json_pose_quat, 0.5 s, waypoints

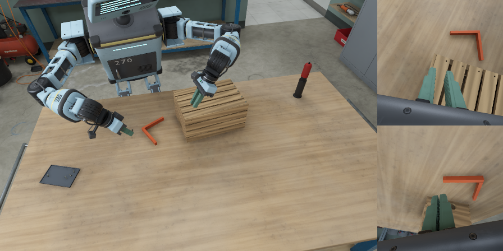R 592 -96 158, -7 51 -86, -88 -43 -19, 2. L 580 203 227, 4 -51 -86, -100 -9 0, 16. Base. Camera 1342 -27 931, -66 17 -73, 30 95 -4
{"right": {"position": [0.592, -0.096, 0.158], "rotation": [0.212, -0.831, 0.488, 0.165], "gripper": 0.002}, "left": {"position": [0.580, 0.203, 0.227], "rotation": [0.181, 0.711, -0.650, 0.196], "gripper": 0.016}, "base": [0.000, 0.000, 0.000]}

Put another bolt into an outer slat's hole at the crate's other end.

{"right": {"position": [0.580, 0.002, 0.194], "rotation": [0.252, -0.699, 0.610, 0.275], "gripper": 0.000}, "left": {"position": [0.575, 0.121, 0.237], "rotation": [0.228, 0.695, -0.635, 0.250]}, "base": [0.000, 0.000, -0.001]}
